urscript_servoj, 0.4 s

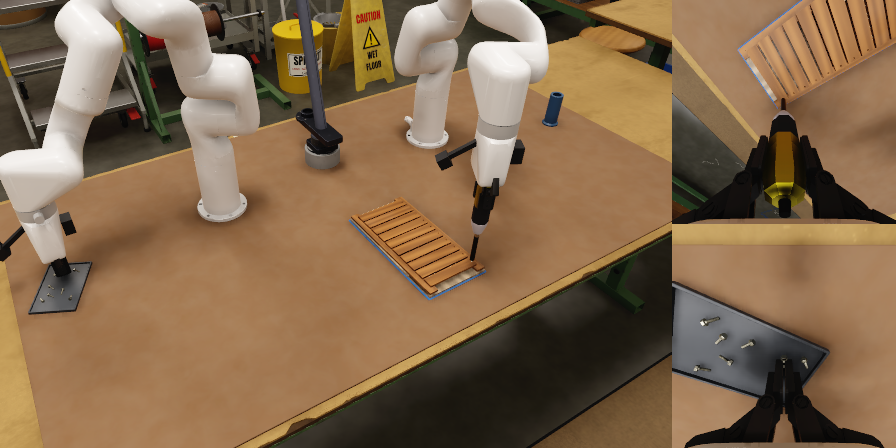R joints -34 15 -47 142 24 29 -10, 107 -729 29, 0 0 -100, -100 0 0, 2. L joints 8 21 24 95 -10 67 -86, 560 66 208, -1 0 -100, -86 50 1, 33. Camera 1213 -668 900, -67 39 -64, 51 86 -1
servoj([-0.5873, 0.2663, -0.8185, 2.4861, 0.4107, 0.5082, -0.1813]) # right
rq_move(249) # right
servoj([0.1316, 0.3713, 0.4232, 1.6511, -0.1681, 1.1664, -1.5004]) # left
rq_move(160) # left

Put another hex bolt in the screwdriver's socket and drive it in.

servoj([-0.5931, 0.2734, -0.8104, 2.4864, 0.4220, 0.5026, -0.1891]) # right
rq_move(255) # right
servoj([0.1321, 0.3706, 0.4216, 1.6737, -0.1730, 1.1411, -1.4954]) # left
rq_move(255) # left
